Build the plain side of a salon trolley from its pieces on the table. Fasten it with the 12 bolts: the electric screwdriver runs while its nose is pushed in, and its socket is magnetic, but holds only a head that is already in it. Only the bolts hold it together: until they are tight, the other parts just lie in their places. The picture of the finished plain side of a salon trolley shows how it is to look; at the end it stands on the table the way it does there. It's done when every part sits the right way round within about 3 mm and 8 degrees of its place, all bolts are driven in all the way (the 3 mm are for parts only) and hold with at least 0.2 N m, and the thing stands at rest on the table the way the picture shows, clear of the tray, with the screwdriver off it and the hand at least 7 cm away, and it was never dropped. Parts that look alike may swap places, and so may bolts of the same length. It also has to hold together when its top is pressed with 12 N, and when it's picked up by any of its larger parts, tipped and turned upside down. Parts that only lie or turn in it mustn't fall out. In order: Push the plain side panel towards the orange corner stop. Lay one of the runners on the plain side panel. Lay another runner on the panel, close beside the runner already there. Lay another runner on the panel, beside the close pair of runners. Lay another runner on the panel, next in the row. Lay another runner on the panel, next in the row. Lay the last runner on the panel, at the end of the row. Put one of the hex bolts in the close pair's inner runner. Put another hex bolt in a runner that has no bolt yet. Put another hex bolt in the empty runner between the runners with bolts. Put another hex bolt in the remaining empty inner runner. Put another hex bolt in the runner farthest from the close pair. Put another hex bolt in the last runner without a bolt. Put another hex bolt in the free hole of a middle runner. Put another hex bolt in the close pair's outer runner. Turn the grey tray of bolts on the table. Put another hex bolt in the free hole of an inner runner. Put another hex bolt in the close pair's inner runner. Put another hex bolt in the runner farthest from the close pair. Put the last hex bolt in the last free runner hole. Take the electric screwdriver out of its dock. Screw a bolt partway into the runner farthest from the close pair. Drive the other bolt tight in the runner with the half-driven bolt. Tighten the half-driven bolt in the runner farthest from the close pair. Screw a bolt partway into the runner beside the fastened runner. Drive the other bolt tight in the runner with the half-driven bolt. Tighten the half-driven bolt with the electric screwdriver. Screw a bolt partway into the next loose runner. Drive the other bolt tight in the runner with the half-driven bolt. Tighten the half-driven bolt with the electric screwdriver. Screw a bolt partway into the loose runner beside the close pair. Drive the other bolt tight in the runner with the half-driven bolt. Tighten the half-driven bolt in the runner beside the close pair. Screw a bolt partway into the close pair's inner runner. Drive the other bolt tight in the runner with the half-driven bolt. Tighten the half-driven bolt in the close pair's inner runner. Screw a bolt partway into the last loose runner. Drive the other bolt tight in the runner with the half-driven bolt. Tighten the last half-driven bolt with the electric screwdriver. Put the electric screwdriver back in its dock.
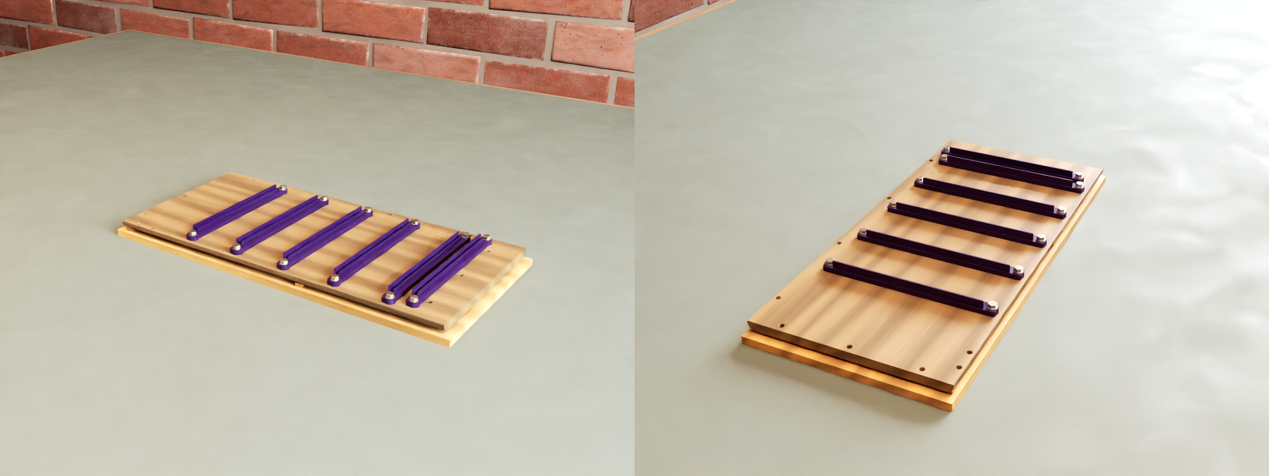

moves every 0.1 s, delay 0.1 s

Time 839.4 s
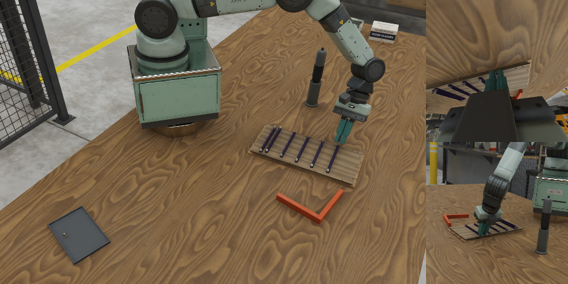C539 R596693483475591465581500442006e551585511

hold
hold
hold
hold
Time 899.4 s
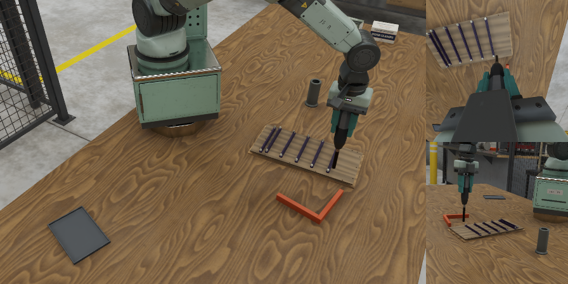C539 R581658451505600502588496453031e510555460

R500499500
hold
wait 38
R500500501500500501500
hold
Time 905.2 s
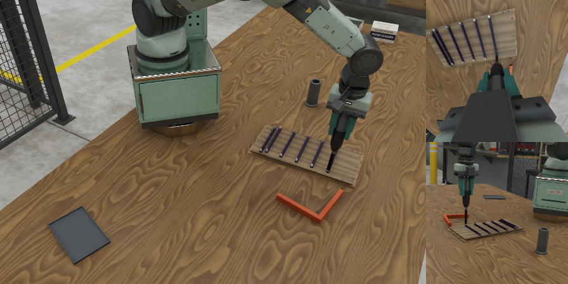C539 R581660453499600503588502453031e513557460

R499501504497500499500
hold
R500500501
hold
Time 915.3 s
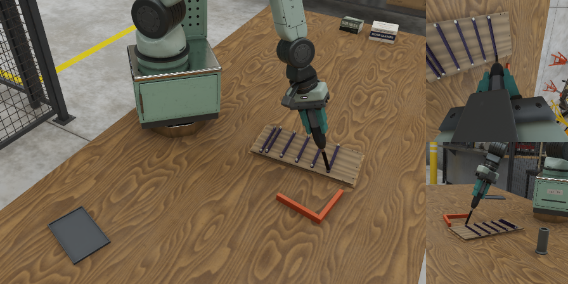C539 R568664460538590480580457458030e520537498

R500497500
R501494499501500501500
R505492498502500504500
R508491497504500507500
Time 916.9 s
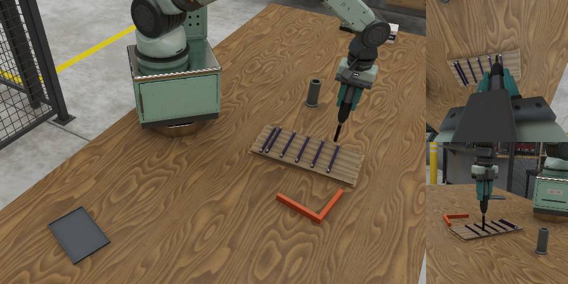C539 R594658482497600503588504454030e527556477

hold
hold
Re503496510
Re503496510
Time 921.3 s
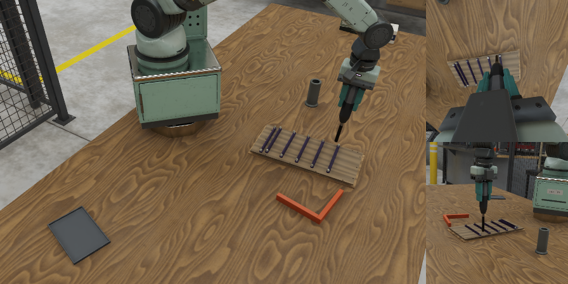C539 R595659482497600503588504453030e528556479

R501499499
R502499499
hold
R501500500
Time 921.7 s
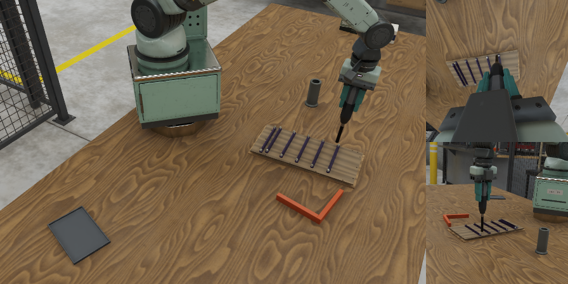C539 R595659481497600502588504453030e528556479

R501500499
R501500499
R501500499
R501500499499500499500
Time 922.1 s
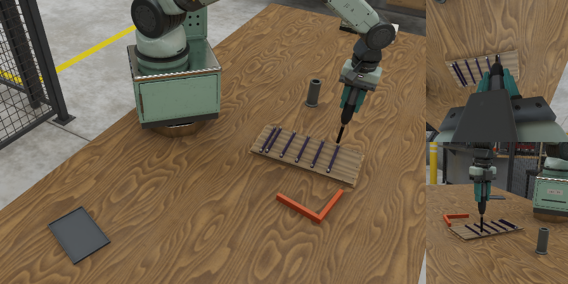C539 R596659481496600502588504453030e529557479

R501499499
R502499499
hold
R501501500
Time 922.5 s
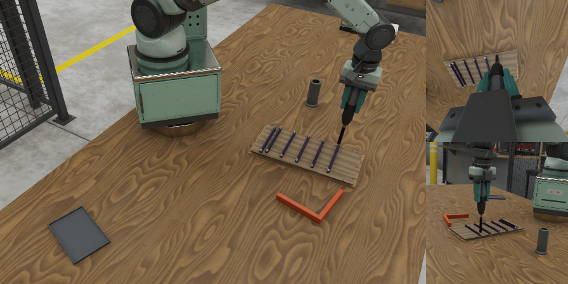C539 R596659481497600501588503453030e529557479

R500501500
R500501500
R500501500
R499501501499500499500
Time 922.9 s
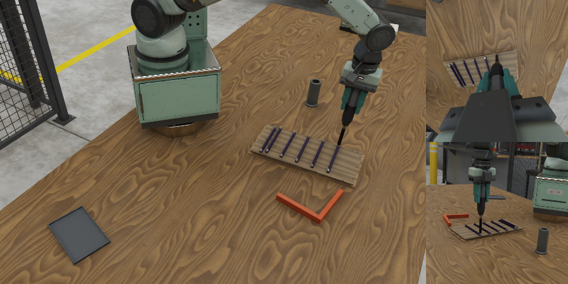C539 R596660481497600501588503453030e529557479

R496502503498500498500
hold
R498500501500500499500
hold
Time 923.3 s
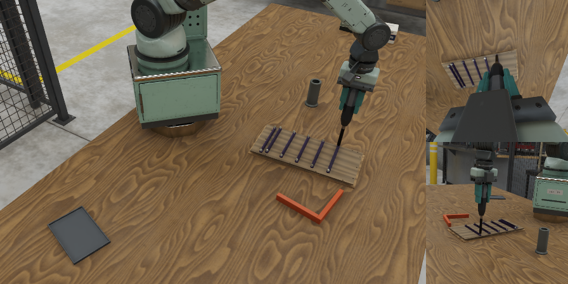C539 R595661481499600499588500453030e529556480

R500500500
hold
hold
hold
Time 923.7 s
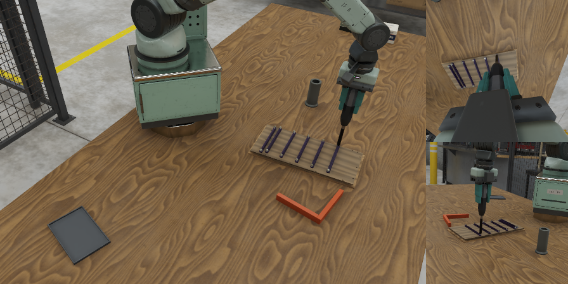C539 R595661481500600500588500453030e528555480

hold
R500501500
R500503500
R500504500
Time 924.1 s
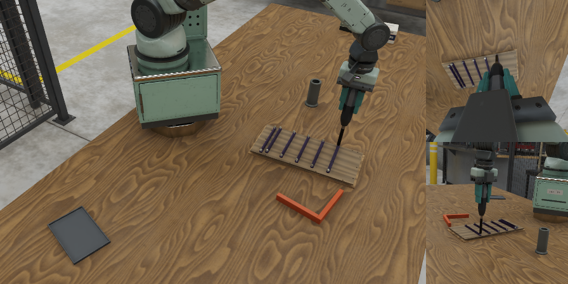C539 R595661481500600499588500453030e528556480

R500504500
hold
hold
hold
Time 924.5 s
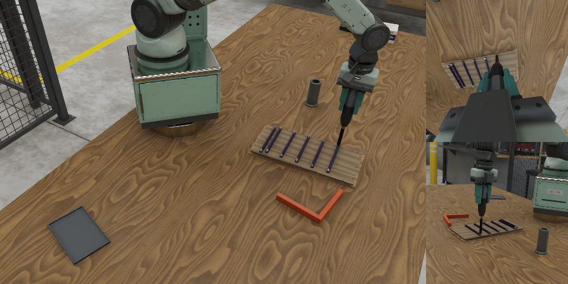C539 R595661481499600500588500453030e529556480

hold
hold
hold
hold
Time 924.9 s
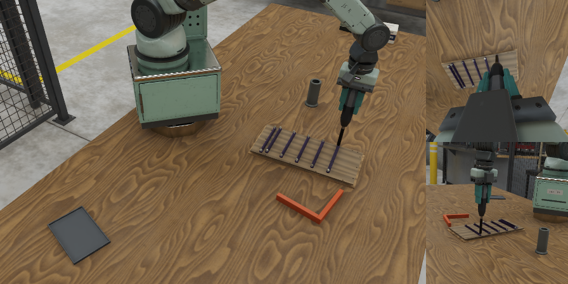C539 R595661481499600499588500453030e529556480

hold
hold
hold
hold
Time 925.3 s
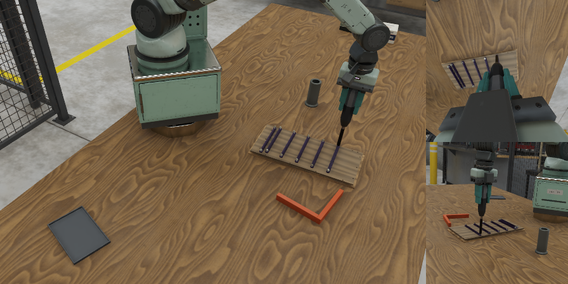C539 R595661481499600499588500453030e529556480

hold
hold
hold
R500502500
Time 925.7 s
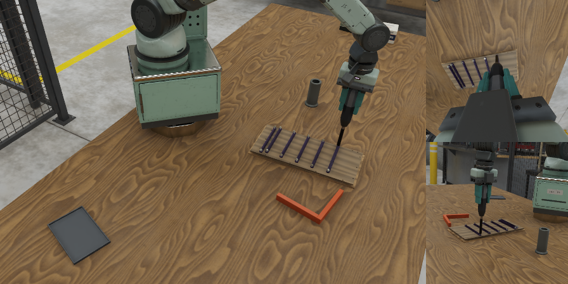C539 R595661481499600499588500453030e529556480

R500500500
hold
hold
hold
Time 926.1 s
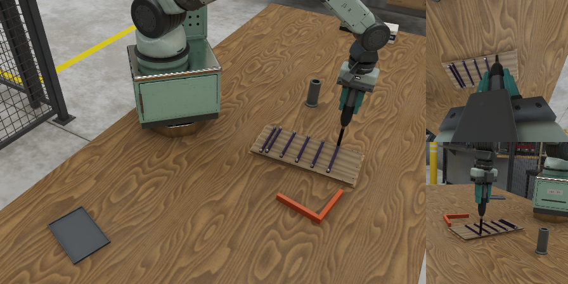C539 R595661481499600500588500453030e528556480

hold
hold
hold
hold
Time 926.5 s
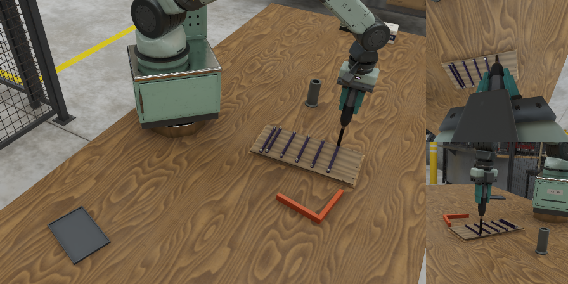C539 R595661481499600500588500453030e528556480

R500501500
hold
R500500500
hold
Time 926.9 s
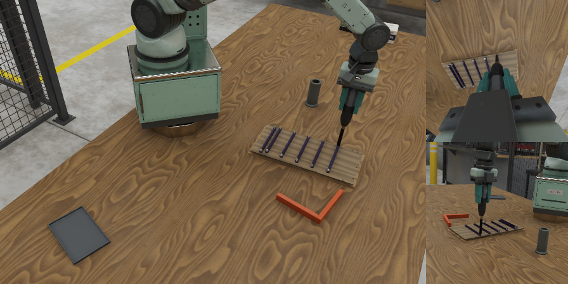C539 R595661481499600500588500453030e528556480

R500500499
hold
R501500500
hold
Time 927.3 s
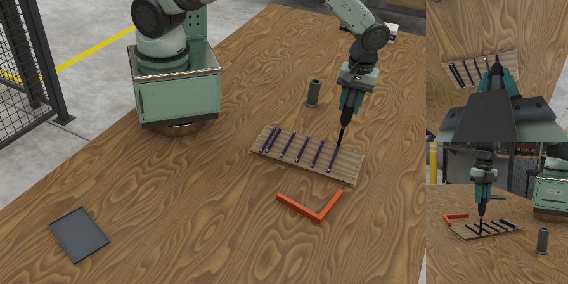C539 R595661481500600500588500453030e528556480

R501500501
R500500501
hold
R499500501
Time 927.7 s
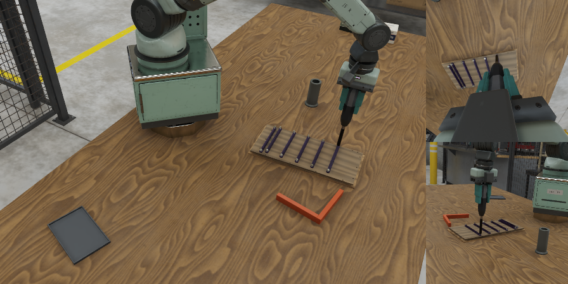C539 R595661481499600499588500453030e529556480

hold
R499500500
hold
R500500499
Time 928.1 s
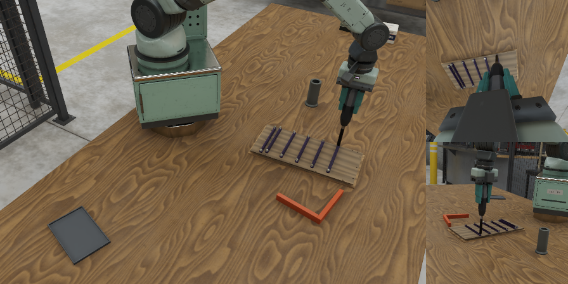C539 R595661481500600499588500453030e528555480

hold
hold
hold
hold
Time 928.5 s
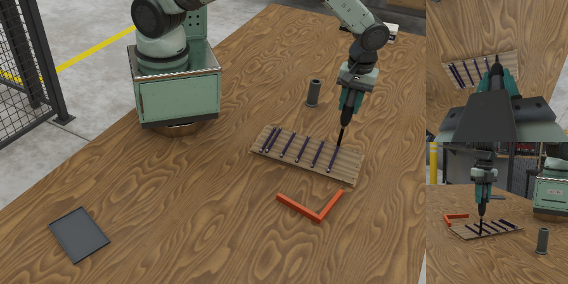C539 R595661481500600500588500453030e528555480

hold
hold
hold
hold
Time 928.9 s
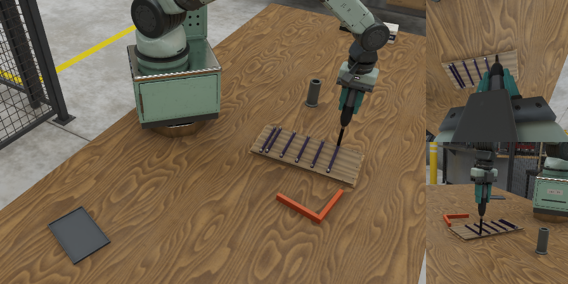C539 R595661481500600500588500453030e528555480

hold
hold
hold
R500501500
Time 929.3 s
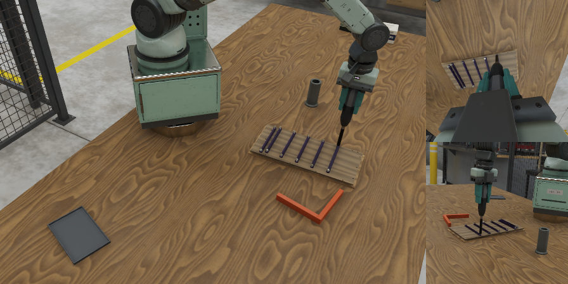C539 R595661481500600500588500453030e528555480

R500502500
R500503500
R500504500
hold
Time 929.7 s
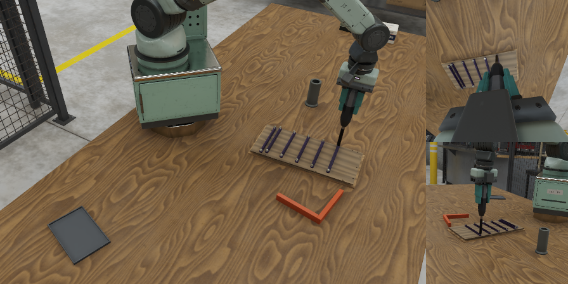C539 R595661481500600500588500453030e528556480

hold
hold
hold
hold
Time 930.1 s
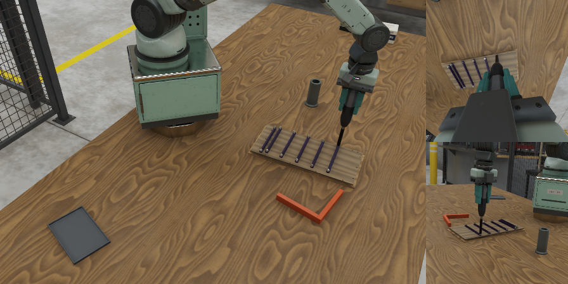C539 R595661481500600500588500453030e528556480

hold
hold
hold
hold
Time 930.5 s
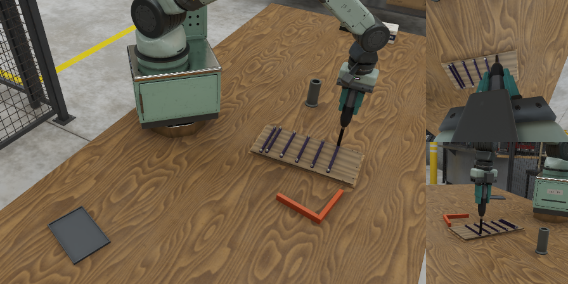C539 R595661481500600500588500453030e528556480

hold
hold
hold
hold
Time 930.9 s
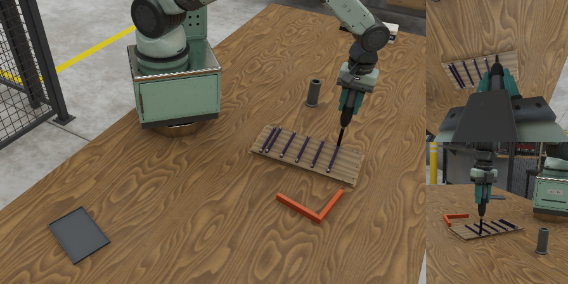C539 R595661481500600500588500453030e528556480

hold
R500501500
R500500500
R500500500
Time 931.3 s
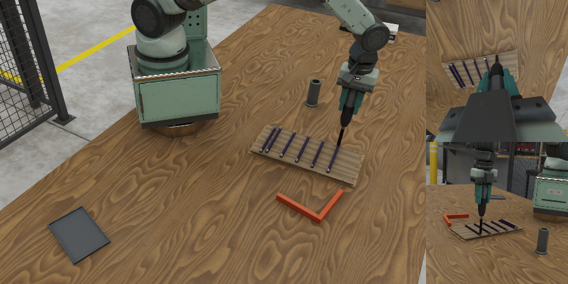C539 R595661481500600500588500453030e528556480

hold
hold
hold
hold
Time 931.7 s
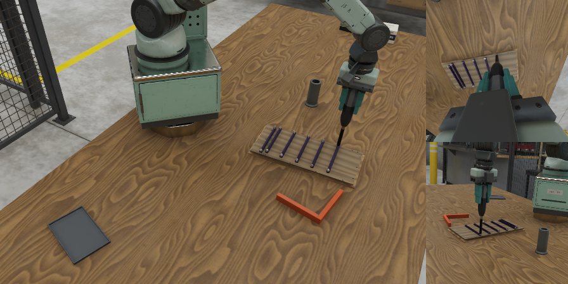C539 R595661481500600500588500453030e528556480

hold
hold
R500502500
R500506500
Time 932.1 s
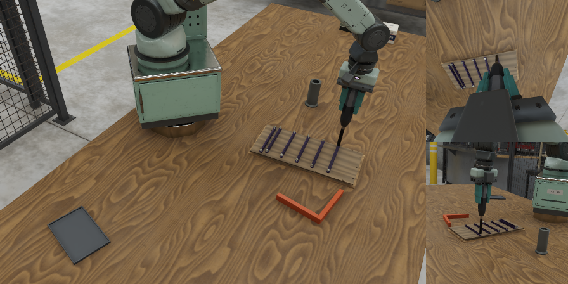C539 R595661481500600500588500453030e528556480

R500507500
hold
hold
hold
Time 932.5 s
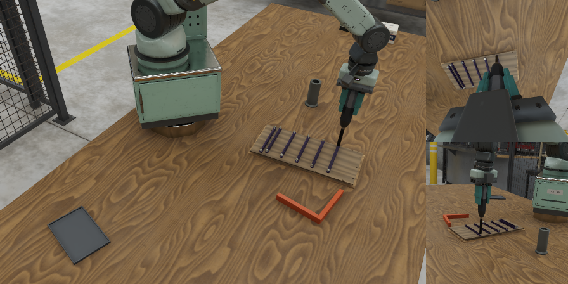C539 R595662481499600500588500453030e529556480

R500504500
R500505500
hold
hold
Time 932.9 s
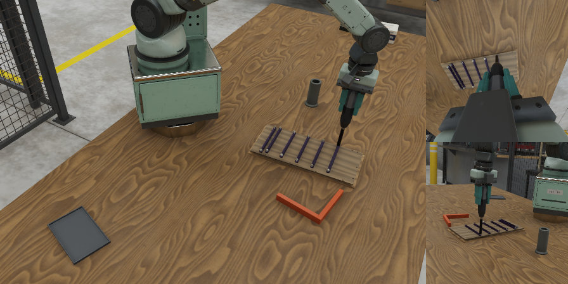C539 R595662481499600500588500453030e529556480

hold
R500505500
hold
hold
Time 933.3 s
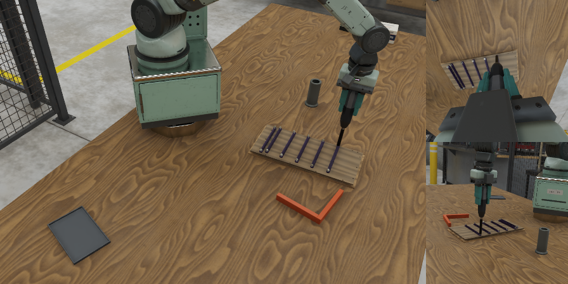C539 R595662481499600500588501453030e529557480

hold
hold
hold
hold
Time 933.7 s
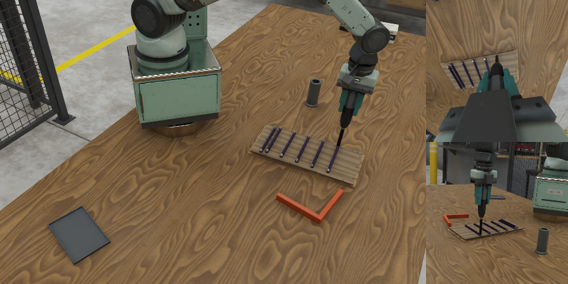C539 R595662481499600500588501453030e529557480

R499505500
hold
hold
hold
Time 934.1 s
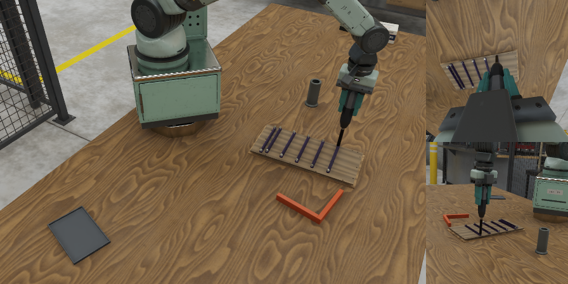C539 R595662481500600500588500453030e529556480

hold
hold
R500505500
hold
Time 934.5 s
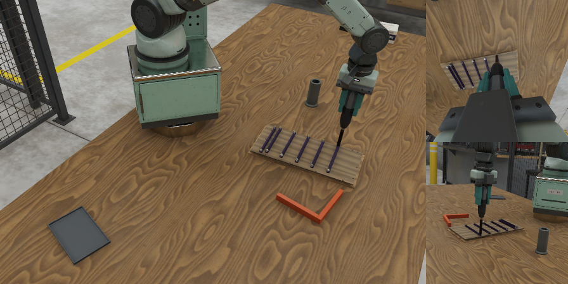C539 R595662481500600500588500453030e529557480

hold
hold
hold
hold
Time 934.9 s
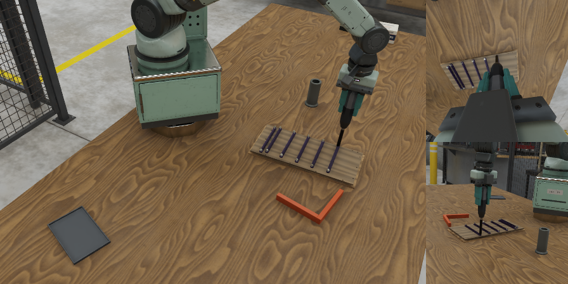C539 R595663481499600500588500453030e529557480

hold
R500505500
hold
hold
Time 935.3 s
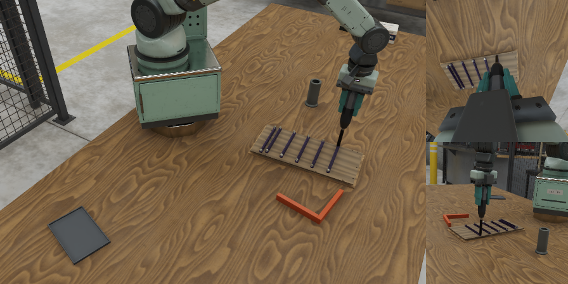C539 R595663481499600500589500454030e529557480

hold
hold
hold
hold
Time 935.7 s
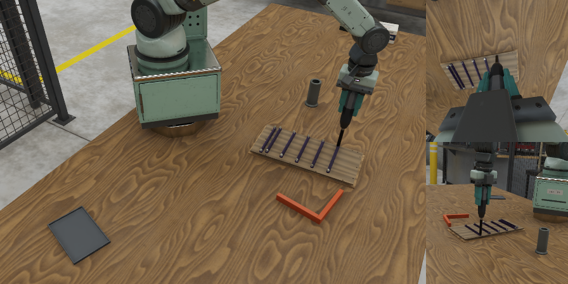C539 R595663481499600500588500453030e529557480

hold
hold
hold
hold
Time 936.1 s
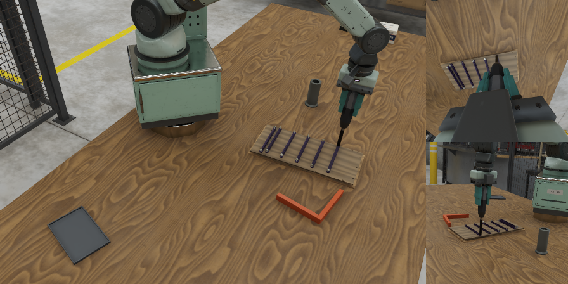C539 R595663481499600500588500453030e529557480

hold
R495504501499500496500
R488504502499500490500
R482504502498500485500
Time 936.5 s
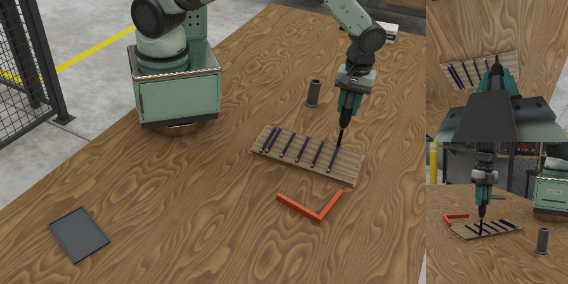C539 R594663482504600499588496454030e528555480

R479505503498500483500
R478506503498500482500
R478507503498500482500
R482506503498500486500
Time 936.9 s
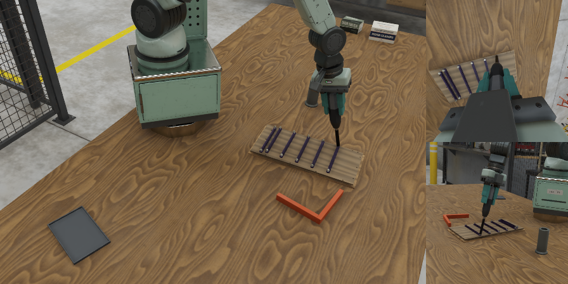C539 R585664483531595496584470454030e520543485

R489504502498500493500
R495503501499500498500
hold
R499500500
